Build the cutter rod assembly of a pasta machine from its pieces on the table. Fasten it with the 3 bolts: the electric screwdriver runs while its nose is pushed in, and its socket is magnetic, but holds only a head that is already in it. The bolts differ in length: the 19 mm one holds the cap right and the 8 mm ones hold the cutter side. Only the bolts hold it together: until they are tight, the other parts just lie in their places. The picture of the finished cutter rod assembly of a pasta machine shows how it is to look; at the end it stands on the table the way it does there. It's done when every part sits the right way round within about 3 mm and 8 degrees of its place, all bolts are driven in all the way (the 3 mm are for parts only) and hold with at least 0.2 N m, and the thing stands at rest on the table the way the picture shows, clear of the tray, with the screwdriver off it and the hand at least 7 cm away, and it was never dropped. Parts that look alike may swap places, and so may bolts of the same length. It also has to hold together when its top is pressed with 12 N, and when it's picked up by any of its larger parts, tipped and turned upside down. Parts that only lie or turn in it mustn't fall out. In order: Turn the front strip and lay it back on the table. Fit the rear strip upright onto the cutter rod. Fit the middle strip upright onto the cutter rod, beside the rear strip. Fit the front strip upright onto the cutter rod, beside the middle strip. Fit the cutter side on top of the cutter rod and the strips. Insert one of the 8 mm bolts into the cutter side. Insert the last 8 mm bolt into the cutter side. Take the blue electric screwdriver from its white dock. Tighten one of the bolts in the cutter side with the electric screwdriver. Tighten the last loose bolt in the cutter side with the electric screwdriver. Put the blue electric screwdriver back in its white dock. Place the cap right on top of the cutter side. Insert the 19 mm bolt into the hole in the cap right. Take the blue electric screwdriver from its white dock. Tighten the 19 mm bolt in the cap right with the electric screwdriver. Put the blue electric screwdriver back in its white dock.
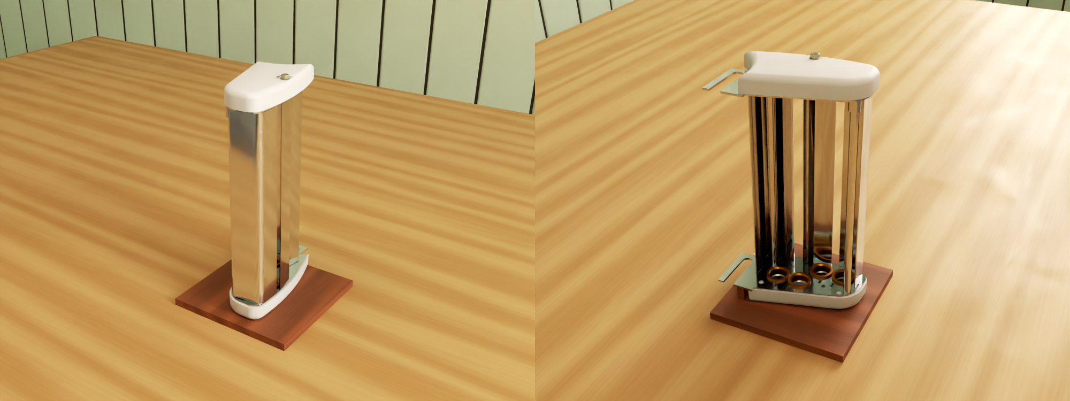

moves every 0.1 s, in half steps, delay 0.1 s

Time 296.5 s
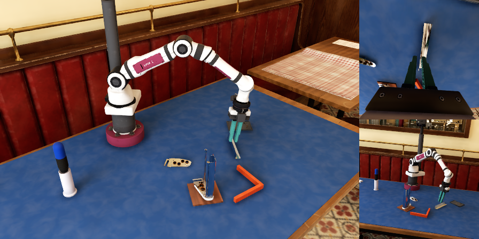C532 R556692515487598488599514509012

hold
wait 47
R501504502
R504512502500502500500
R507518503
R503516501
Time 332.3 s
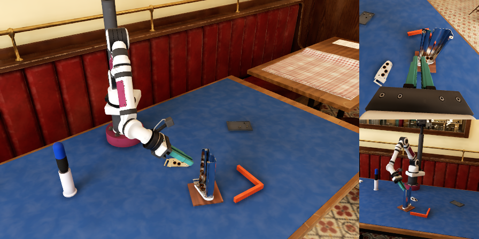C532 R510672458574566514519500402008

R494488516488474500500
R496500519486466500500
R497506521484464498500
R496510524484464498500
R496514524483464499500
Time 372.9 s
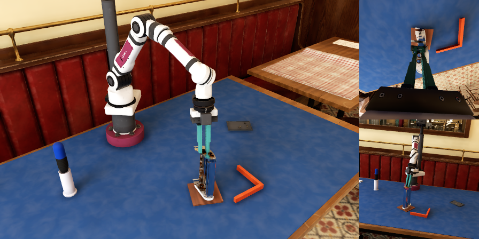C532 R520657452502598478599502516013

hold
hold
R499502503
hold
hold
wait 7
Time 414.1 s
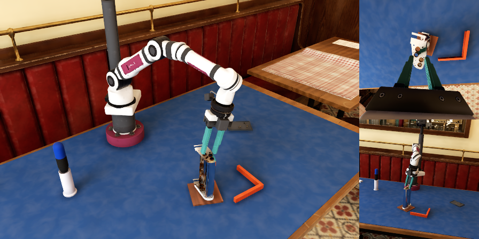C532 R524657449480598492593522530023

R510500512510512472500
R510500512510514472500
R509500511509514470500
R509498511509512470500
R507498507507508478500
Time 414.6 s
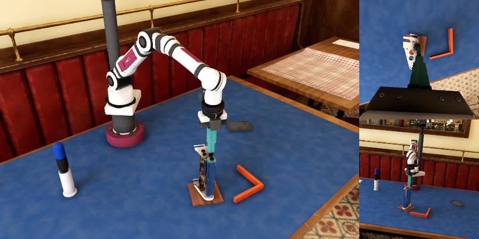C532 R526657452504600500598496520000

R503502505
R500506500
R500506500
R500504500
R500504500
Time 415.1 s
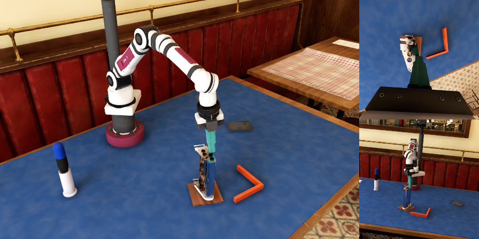C532 R527658453511599502598489518000

R500504500
R500504500
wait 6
R500502500
R500504500
R500506500
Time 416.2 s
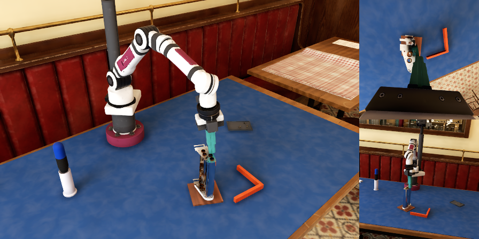C532 R527659453511599502598489518000

hold
hold
hold
R498506501
hold
R500508500
hold
hold
hold
hold
hold
hold
hold
hold
R500510500
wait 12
R498506501
R498500501
R501496502
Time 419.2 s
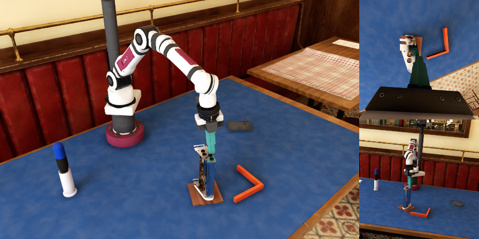C532 R527659453511599502598489518000

R500494500500500500540
R500492500500500500540
R500494500500500500540
R500496500500500500540
R500498500500500500536
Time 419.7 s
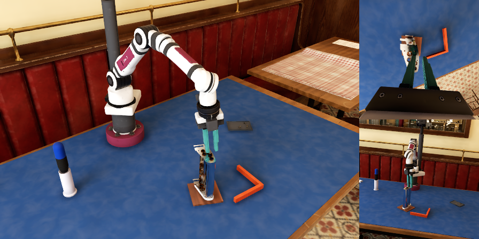C532 R527657453511599502598489518018

hold
hold
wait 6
R499500498499498503500
R496502493497494514500
R492502491492490524500
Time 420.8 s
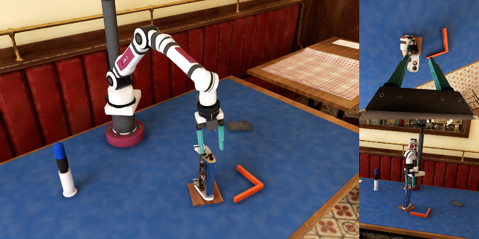C532 R527657453510599502598490518054

R491502489491488530500
R491502489491488530500
R490502488491488530500
R491504489490488525500
R493512493494492516500
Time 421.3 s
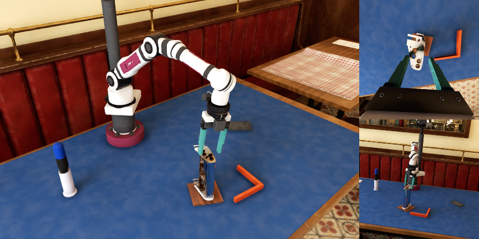C532 R524657450486599495595515528054

R493520497
R494524499
R496520498
R499512498
hold
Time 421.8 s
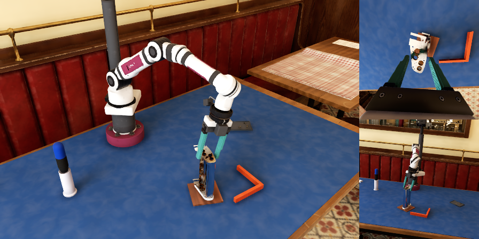C532 R523662449479597492593522530054

hold
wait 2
R500500500500500500497
hold
hold
R500500500500500500497
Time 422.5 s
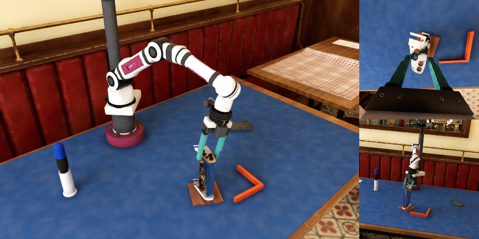C532 R523662449479598492593522530051

hold
R500500500500500500497
hold
R500500500500500500497
hold
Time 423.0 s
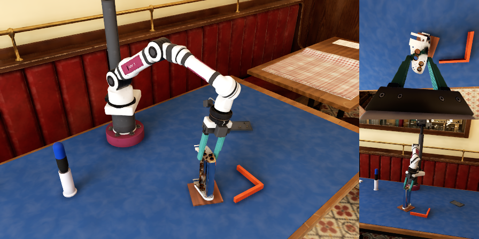C532 R523662449479598492593522530044

hold
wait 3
R498500501500500500497
hold
hold
hold
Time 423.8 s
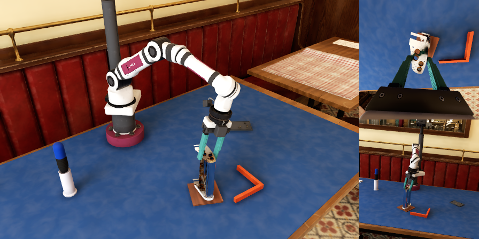C532 R523662449480598492593522530043

hold
hold
hold
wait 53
R501500497
hold
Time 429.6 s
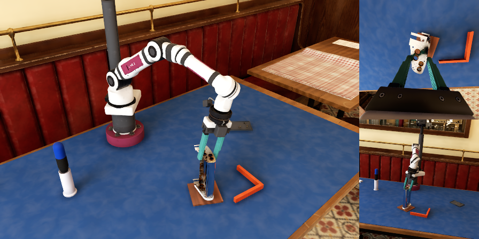C532 R523662449480598492593522530043

R500500500
hold
hold
R500500500500500500511
hold
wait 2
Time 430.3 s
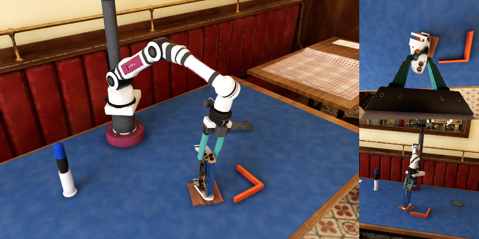C532 R523662449480598492593521530045

hold
hold
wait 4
R500496500
R501488502
R504480502
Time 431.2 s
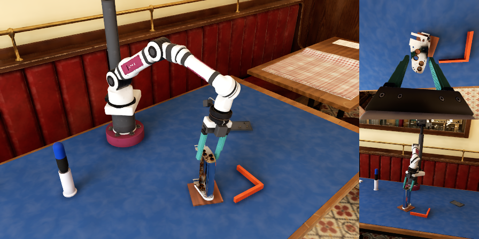C532 R523662449480598492593522530054

R504476502
R504478502
R503486501
hold
hold
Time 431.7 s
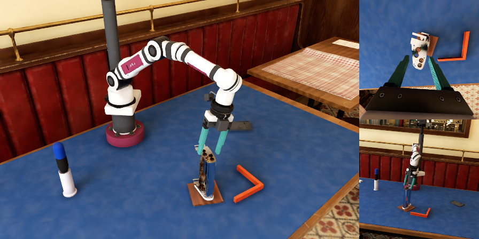C532 R524657449480598492593522530054

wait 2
R501500494501504497500
R502500484503510486500
R504500476505516478500
R506500472505518475500
R505504478506516480500
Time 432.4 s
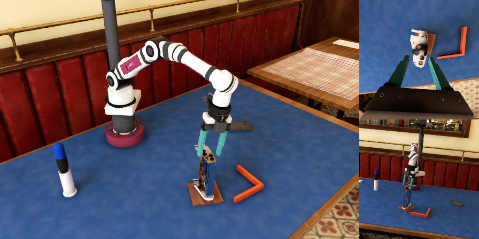C532 R524657447487599495596513525054

R501510487
R499516496
R499520498
R500518500
hold
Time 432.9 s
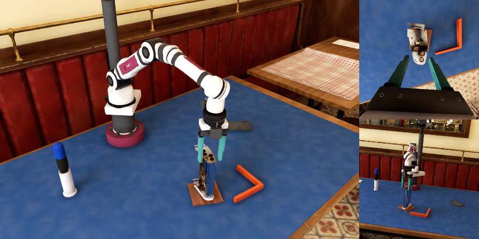C532 R524660444496600498598504518054

hold
hold
hold
R500500500500500500497
R500500500500500500496
R500500500500500500509
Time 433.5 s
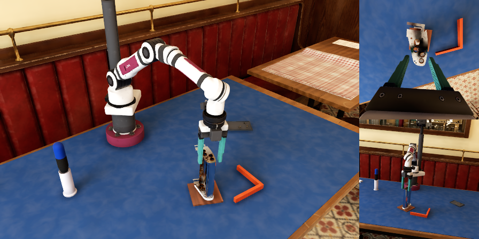C532 R524661444496600498598504518052

R500500500500500500497
hold
R500500500500500500497
R500500500500500500497
hold
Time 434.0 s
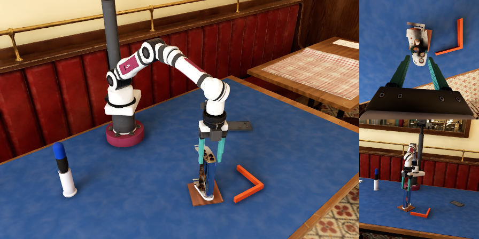C532 R524661444496600498598504518050

R500500500500500500497
R500500500500500500497
hold
R500500500500500500497
hold
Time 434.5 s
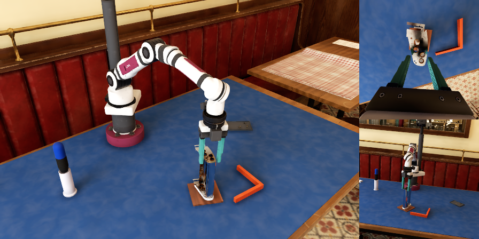C532 R524661444496600498598504518047

R500500500500500500497
R500500500500500500497
hold
R500500500500500500497
hold
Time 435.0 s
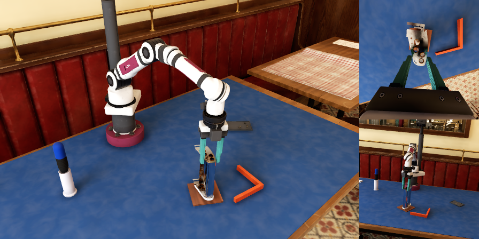C532 R524662444496600498598504518041

hold
hold
hold
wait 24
R500500500500496500500
R500500500500492500500
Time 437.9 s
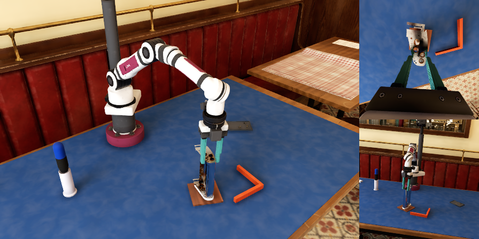C532 R524662444496600498598504519037

hold
hold
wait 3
R500500500500500500517
hold
hold
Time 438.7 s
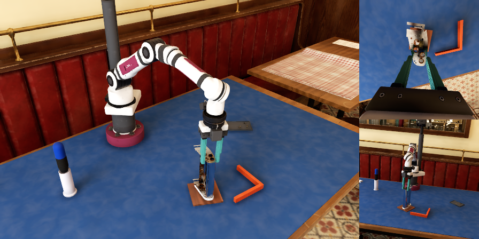C532 R525662444496600498598504522037

hold
hold
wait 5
R500494500
R500486500
R500482500
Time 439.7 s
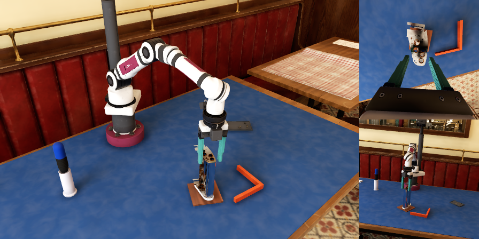C532 R525661444496600498598504522054

R500480500
R500484500
hold
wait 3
R500500500500500500460
R500500500500500500460
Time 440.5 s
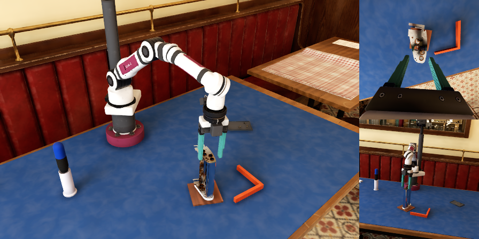C532 R525657444496600498598504522054

R500498500500500500460
R503498508501500494460
R506498520503502491472
R507498529504504488500
R506500532506504487500
